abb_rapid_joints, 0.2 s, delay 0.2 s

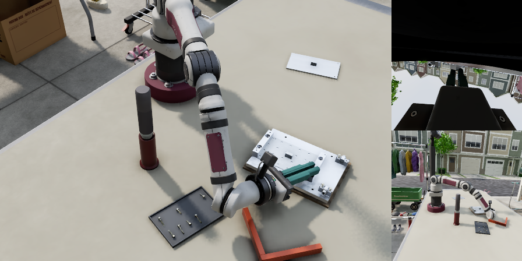R joints 36 88 49 34 115 3, 497 -76 47, 34 93 -16, -94 34 1, 6. Camera 716 -785 821, -45 57 -69, 77 63 1
MoveAbsJ [35.9,88.0,49.3,33.7,115.0,3.3], vmax, fine, tool0;
g_MoveTo 6.0;

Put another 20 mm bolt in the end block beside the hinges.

g_MoveTo 21.0;
